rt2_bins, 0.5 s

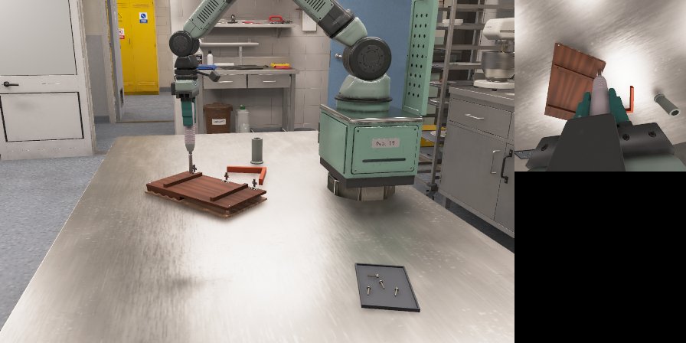R 494 -153 193, -2 0 -100, -24 -97 1, 32. Camera 513 1210 443, -16 -94 -29, -99 16 0

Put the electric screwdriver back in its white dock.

0 137 136 130 116 142 128 254
